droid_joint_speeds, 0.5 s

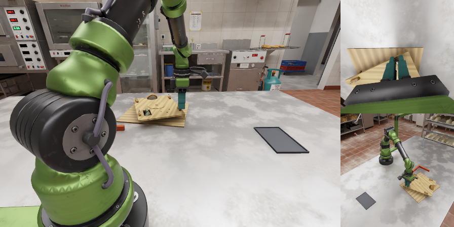R joints 34 40 16 87 -30 63 -118, 446 -187 60, 0 0 -100, -100 4 0, 11. Camera -174 -122 314, 90 -2 -43, -3 -100 -1

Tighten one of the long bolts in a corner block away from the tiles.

[0.15, 0.06, 0.25, -0.03, -0.22, 0.06, -1.15, 0.88]
